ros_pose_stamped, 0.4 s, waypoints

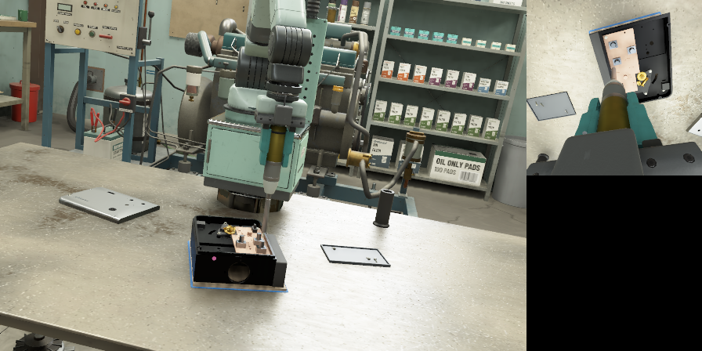R 450 119 246, -1 0 -100, 30 -95 -1, 34. Camera 1536 284 501, -95 -16 -26, -20 97 14
pose: {position: {x: 0.4501, y: 0.1189, z: 0.2457}, orientation: {x: -0.988, y: -0.154, z: 0.002, w: 0.002}}
gripper: {position: 0.0335}

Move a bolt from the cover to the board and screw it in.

pose: {position: {x: 0.4471, y: 0.1186, z: 0.2430}, orientation: {x: -0.988, y: -0.154, z: 0.002, w: 0.003}}
gripper: {position: 0.0006}
